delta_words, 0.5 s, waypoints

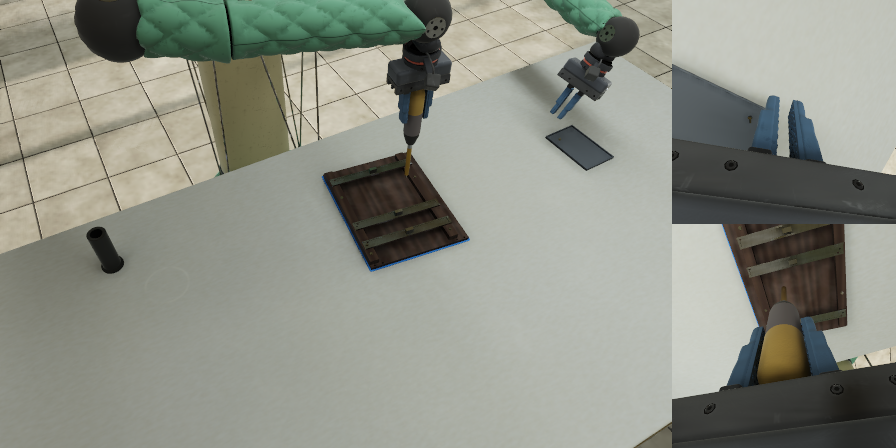R 149 686 878, 0 100 0, -94 0 -35, 35. L 551 861 1105, -41 90 -14, -69 -20 70, 11. Base. Camera 966, -1 76 65, 100 1 0

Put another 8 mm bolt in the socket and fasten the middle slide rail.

R left 89 down 42 near 63 tipaway 0 close 10 L right 39 down 26 away 19 tipaway 10 ccw 11 tipright 23 B500500500
